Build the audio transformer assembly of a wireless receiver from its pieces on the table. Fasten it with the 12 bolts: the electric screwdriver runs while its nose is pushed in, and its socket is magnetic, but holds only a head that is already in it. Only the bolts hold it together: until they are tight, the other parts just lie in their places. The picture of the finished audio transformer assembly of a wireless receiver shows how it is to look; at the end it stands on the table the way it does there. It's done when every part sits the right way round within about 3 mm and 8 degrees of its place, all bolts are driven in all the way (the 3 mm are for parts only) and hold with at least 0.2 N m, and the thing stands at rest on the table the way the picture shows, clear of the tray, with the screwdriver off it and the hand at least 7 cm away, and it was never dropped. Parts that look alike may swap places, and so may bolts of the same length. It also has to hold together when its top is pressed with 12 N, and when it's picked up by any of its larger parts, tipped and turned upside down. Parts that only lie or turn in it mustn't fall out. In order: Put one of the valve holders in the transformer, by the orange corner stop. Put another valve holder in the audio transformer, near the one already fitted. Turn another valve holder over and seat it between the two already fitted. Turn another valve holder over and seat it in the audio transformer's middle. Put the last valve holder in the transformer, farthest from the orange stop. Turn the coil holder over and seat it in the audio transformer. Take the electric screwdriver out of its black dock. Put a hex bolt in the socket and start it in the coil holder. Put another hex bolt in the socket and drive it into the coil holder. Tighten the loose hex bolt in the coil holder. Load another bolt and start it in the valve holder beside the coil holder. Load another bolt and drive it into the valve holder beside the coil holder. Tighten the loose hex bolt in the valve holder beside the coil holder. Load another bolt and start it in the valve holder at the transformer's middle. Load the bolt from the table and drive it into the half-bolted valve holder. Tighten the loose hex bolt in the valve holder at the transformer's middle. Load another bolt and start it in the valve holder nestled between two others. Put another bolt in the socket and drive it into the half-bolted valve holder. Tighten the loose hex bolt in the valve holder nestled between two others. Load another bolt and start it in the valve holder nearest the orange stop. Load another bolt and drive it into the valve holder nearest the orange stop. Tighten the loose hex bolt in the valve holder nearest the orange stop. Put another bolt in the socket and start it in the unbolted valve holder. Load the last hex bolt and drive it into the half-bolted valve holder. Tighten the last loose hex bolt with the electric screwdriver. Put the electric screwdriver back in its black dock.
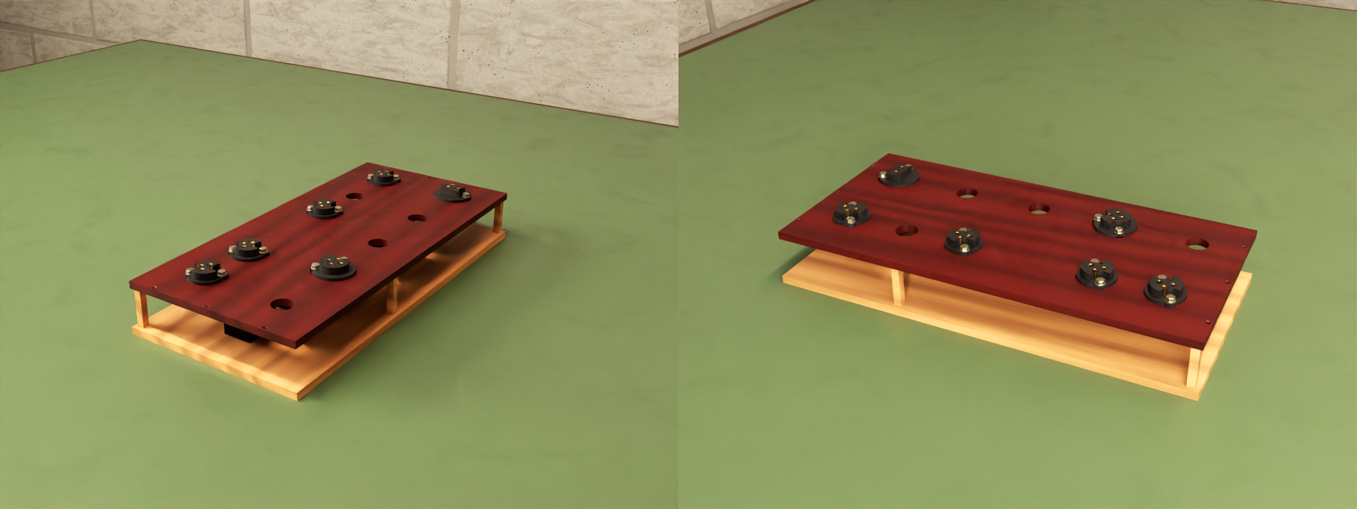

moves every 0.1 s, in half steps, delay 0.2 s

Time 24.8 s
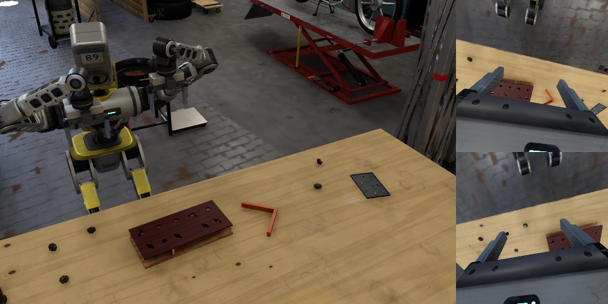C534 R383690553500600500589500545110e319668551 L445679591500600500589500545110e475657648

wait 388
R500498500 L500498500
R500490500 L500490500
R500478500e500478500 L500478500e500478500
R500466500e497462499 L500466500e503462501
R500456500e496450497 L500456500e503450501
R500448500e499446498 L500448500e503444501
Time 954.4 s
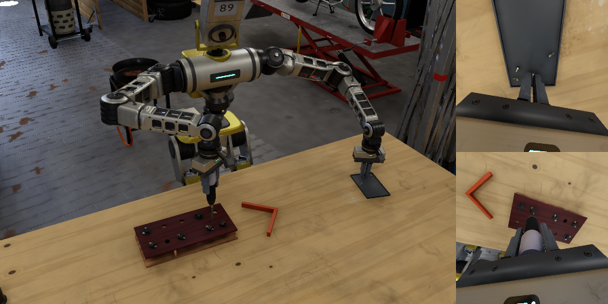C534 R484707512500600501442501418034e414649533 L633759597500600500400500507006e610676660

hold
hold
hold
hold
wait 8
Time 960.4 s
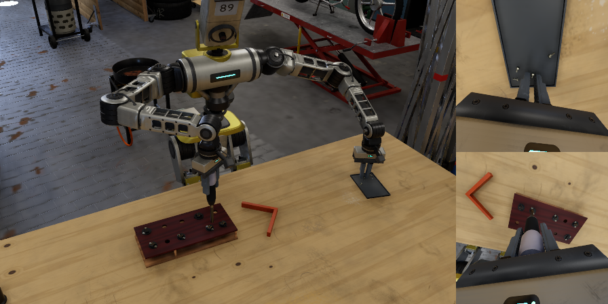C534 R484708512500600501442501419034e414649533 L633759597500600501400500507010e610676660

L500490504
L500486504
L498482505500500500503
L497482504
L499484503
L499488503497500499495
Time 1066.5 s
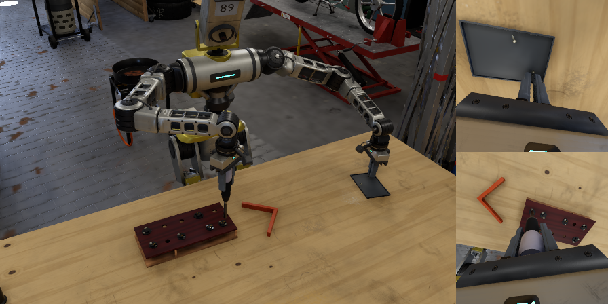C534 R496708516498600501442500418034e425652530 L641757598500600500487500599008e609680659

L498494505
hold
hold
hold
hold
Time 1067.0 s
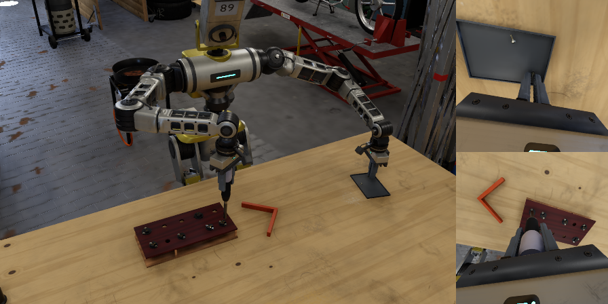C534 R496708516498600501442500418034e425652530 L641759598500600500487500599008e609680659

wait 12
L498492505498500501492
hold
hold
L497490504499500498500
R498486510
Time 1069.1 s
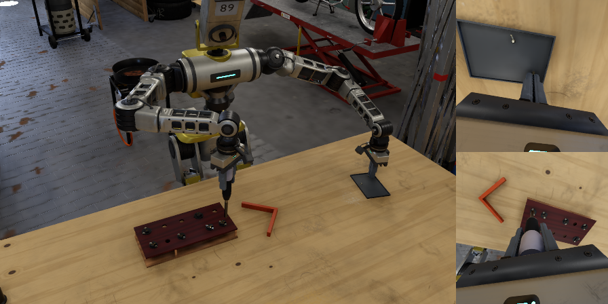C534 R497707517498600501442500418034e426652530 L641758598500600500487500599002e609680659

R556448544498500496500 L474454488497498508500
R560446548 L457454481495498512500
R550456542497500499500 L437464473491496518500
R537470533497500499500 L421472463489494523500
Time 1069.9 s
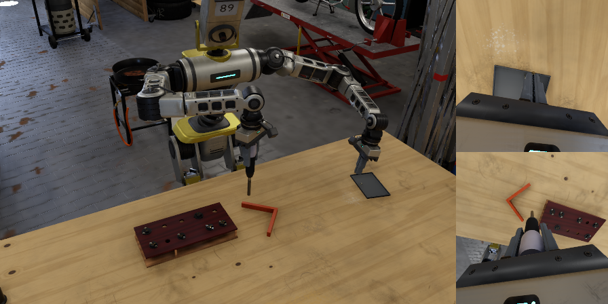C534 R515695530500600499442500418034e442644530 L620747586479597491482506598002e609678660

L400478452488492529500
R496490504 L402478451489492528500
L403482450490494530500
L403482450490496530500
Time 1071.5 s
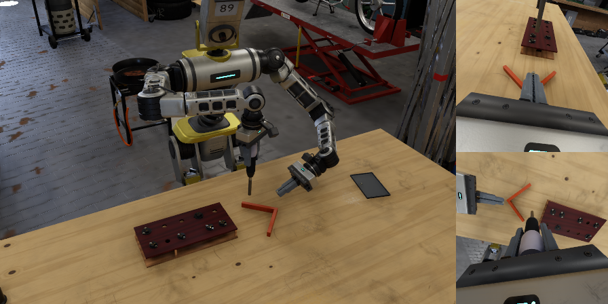C534 R515695530501600499442500418034e443644530 L538737542418542462460504591002e592707636

L426484463493498521500
L440484470496498518500
L459488480497498513500
L475490490497500508500
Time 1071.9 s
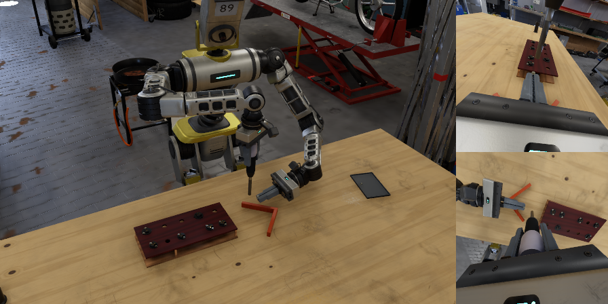C534 R515695531501600499442500418034e443644530 L521734532412524459458500591002e580715627

L488492499
hold
hold
hold
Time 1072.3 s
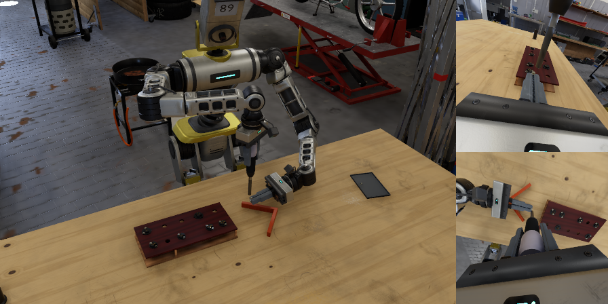C534 R515695531501600499442500418034e443644530 L516734530411519459458499591002e575717624

hold
hold
hold
hold
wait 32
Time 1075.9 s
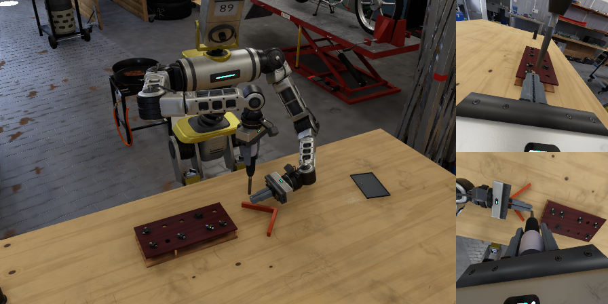C534 R515694531501600499442500418034e443644530 L516733530411519459458499591002e575717624

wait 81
L497494504
L496490504
L494488505
L494486505
L494484505
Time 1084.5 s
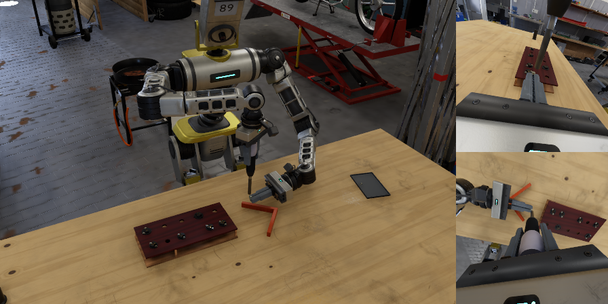C534 R515694531501600499442500418034e443644530 L516732530411519459458499591002e576717624

L496484504
L497482504
L496480502
L496480500
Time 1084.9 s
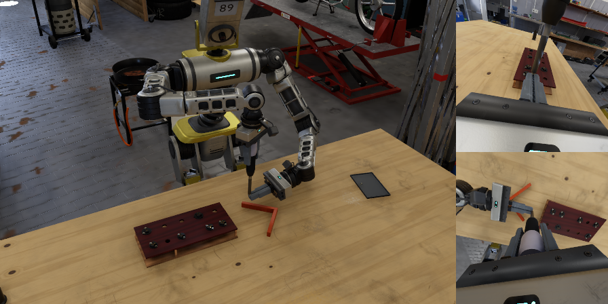C534 R515694531501600499442500418034e443644530 L515730531411519459458499591002e577716625

hold
L498488501
hold
L498498501
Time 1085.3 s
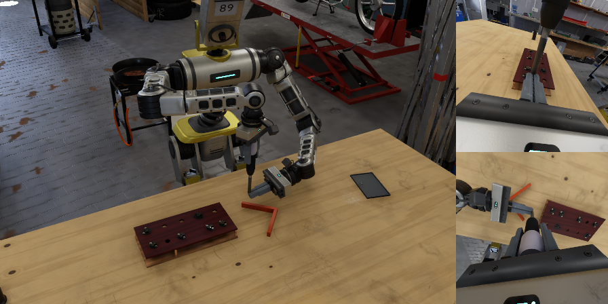C534 R515693531500600499442499418034e443643530 L515728531411520459458499591001e578715624

L499504503
L499502503
hold
hold
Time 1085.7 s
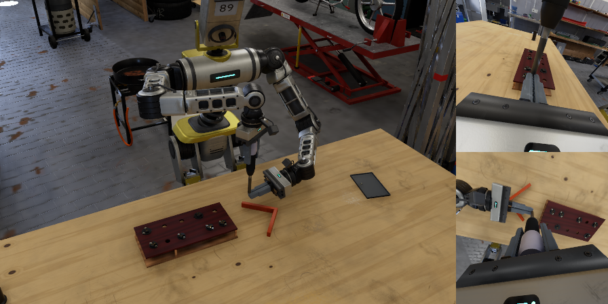C534 R515693531501600499442499418034e443643530 L515729531411519459458499591001e577716625

hold
hold
hold
hold
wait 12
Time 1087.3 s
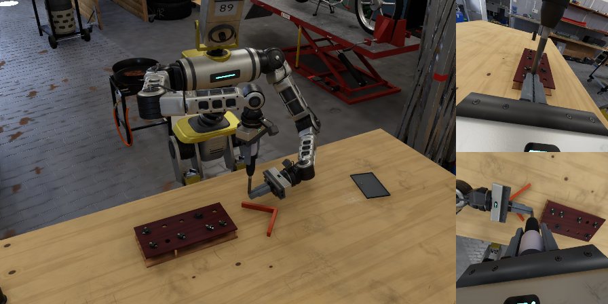C534 R515694531501600499442499418034e443643530 L515729531411519459458499591001e577716625

hold
L498496501498500501516
hold
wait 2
L500502504
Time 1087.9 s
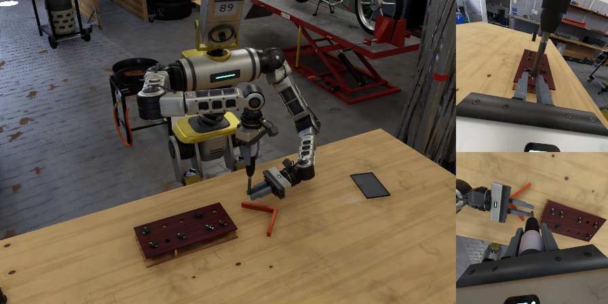C534 R515694531500600499442500418034e443644530 L515728530411519459458500591017e577716624

L503500505
L505498506
L516498510502500499500
L529496517
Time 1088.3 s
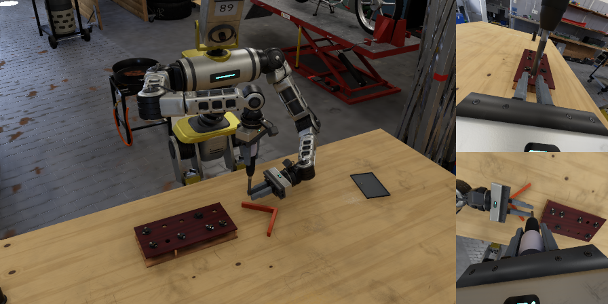C534 R515694531501600499442500418034e443644530 L515729531411519459458500591017e577716625

R492498502 L541496524509498500500
R482500500 L548498529518496500493
R463504498 L553502529530494501500
R447508497 L554506527539490503500
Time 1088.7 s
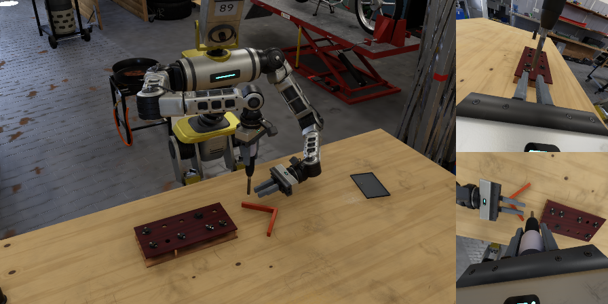C534 R514694531501600499442500418034e442644530 L522729535411521459457495590017e581715628

R427510497 L553508525546488502500
R409512497 L552508523550486502500
R402516496 L552508523550482502500
R403518495 L550506524550480502500
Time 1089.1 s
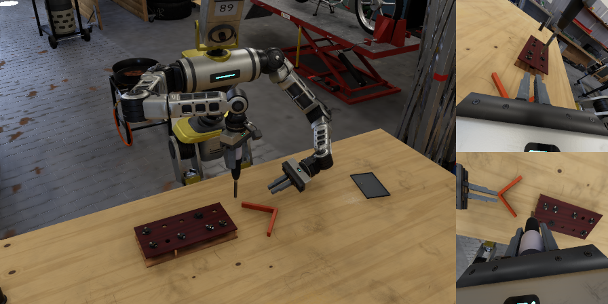C534 R501697529501600499442500418034e431645530 L534730540414532460450468580010e589710634

R413522497e417512526 L548508525552480501500
R425526497 L548508525549478500500
R444530499 L548512525549476500500
R462532496 L547512523549474500500
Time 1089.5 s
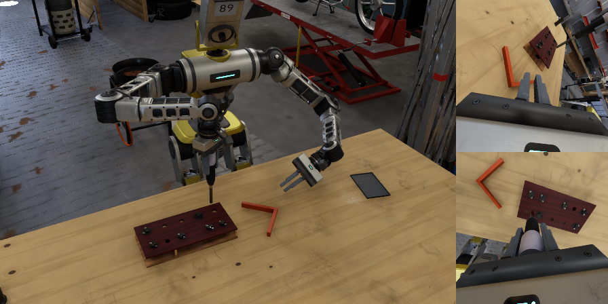C534 R481702528501600499442500418034e411649534 L545732545420547462440441554010e597702637

R480526496 L550508524547472499500
R495516498 L551508526547470499500
R500510500 L553506525547468499500
R499506498 L551506526544468498500
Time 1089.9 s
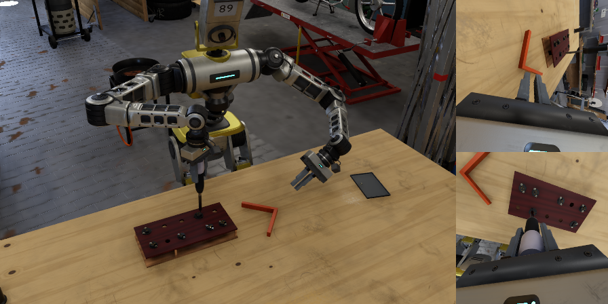C534 R474709527501600499442500418034e402652538 L556735551428560466433428517010e602696640

R501500497 L551504526541466497500
R502498499 L551504526543464496500
L553504525541462497500
L556508526538462496500
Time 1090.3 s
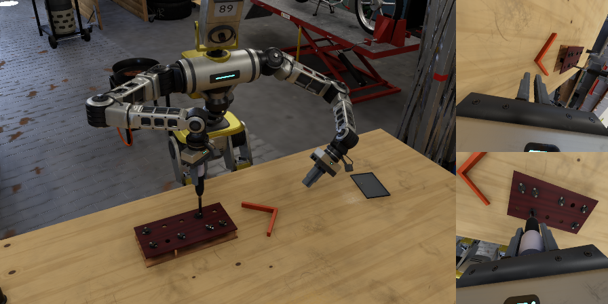C534 R474711527501600499442500418034e402654538 L567737556437571470433430475010e606690644

L556510526538460495500
L554508522537460493500
L552508523535458494500e505474506
L548506525535456494500
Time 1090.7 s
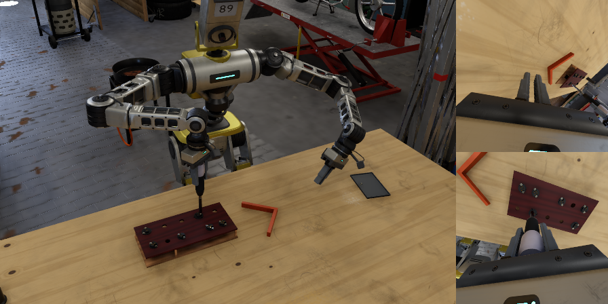C534 R474711527501600499442500418034e403654537 L579739562447581475444445438010e608685647

L548506525532456493500
L547504528529456490500
R499496503 L550506529529454490500
L552508528527452491500
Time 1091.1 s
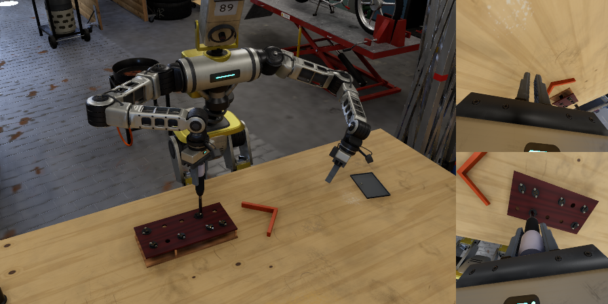C534 R475711527501600499442500418034e403653538 L590741567459589481467466412010e609680649

L554510527526452489500
L553508525523452488500
L551508526522452487500
L550510529520450486500
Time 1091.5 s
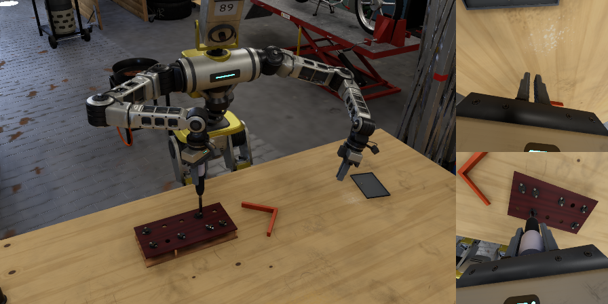C534 R475710527501600499442500418034e403653538 L602742573472595487500487401010e610678650

L550508529517450485500
L551508526517450485500
L550508524515452486500
L548512525512454485500
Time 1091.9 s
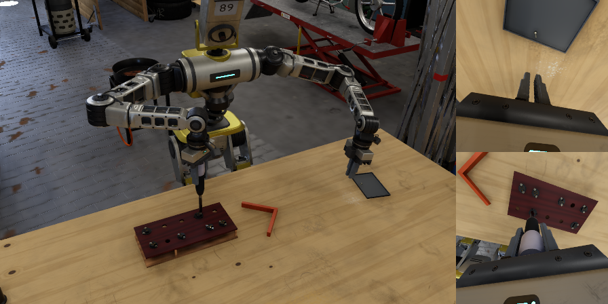C534 R475710527501600499442500418034e403653538 L613744578485599494536499407010e611676652

L543520523509460487500
L534530519505468488500
L521536512503478492500
L510534506502488495500
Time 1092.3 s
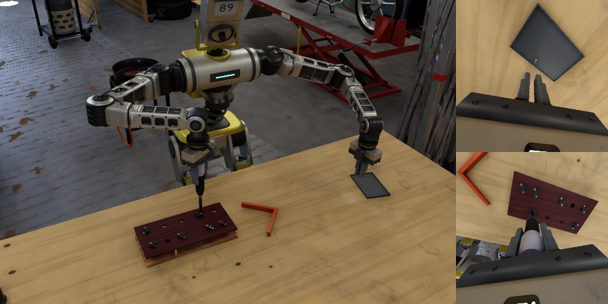C534 R475711527501600499442500418034e403653538 L623747583497600499564502423010e611676652

L504528503
L500520500
L498512501
hold
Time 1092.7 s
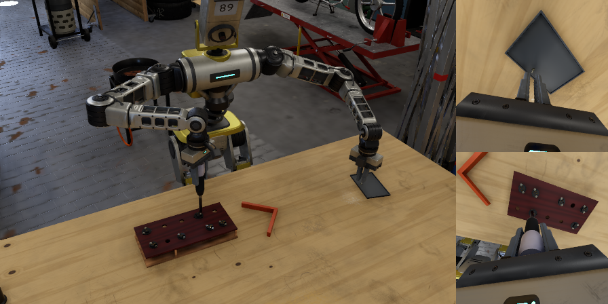C534 R475711527501600499442500418034e403653537 L626753584500600501570501429010e610678651

hold
hold
hold
hold
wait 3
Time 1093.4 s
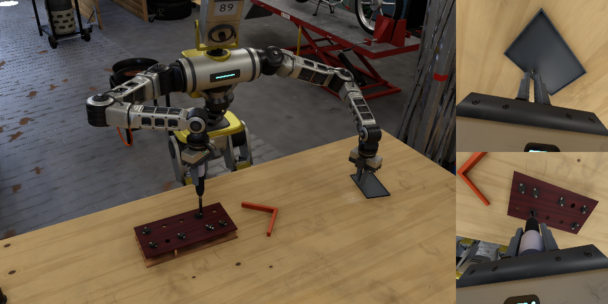C534 R475711527501600499442500418034e403653537 L626755584500600501570500428010e610679651

hold
hold
hold
hold
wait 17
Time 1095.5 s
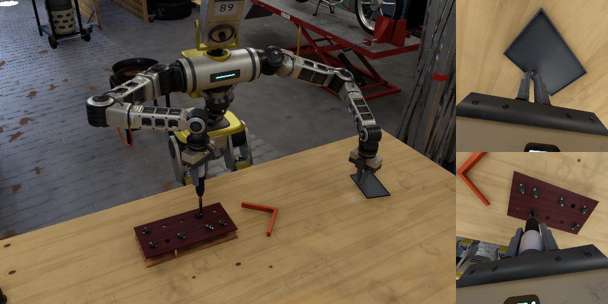C534 R475711527501600499442500418034e403653537 L626755584500600501570500428010e610679651

hold
hold
hold
hold
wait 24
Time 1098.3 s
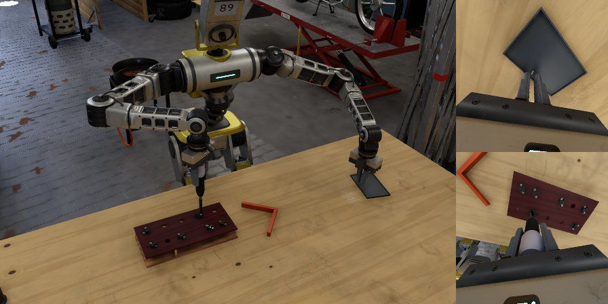C534 R475711527501600499442500418034e403653537 L626756583500600501570501428010e610679651

hold
hold
hold
hold
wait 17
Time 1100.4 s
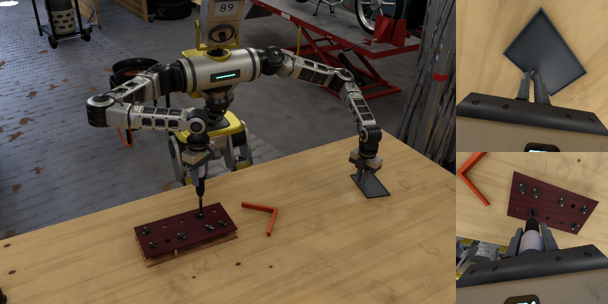C534 R475711527501600499442500418034e403653537 L626756583500600501570501428010e610679651

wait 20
L501494506500502500500
L502494508
L504494509500504500500
L505496511499506498500
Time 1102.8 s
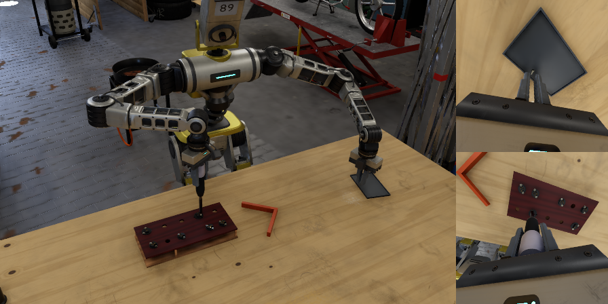C534 R475711527501600499442500418034e403653537 L626756584500600501569501428010e610679651

L505496511499506498500
L505496511498504501500
L504496509498504501500
L504496509499506498500
